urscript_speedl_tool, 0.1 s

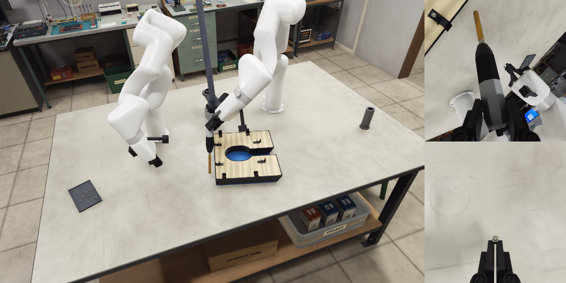R -280 827 877, 37 93 6, 17 0 -99, 2. L -31 675 915, -70 71 -9, -45 -54 -71, 31. Camera 923, -4 64 77, 100 6 0

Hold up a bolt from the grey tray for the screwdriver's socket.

speedl(in_tool([0.158, -0.005, 0.052, -0.03, 0.21, 0.07]), a=5) # right
rq_move(255) # right
speedl(in_tool([0.001, 0.000, 0.000, 0.00, 0.00, 0.00]), a=5) # left
rq_move(255) # left
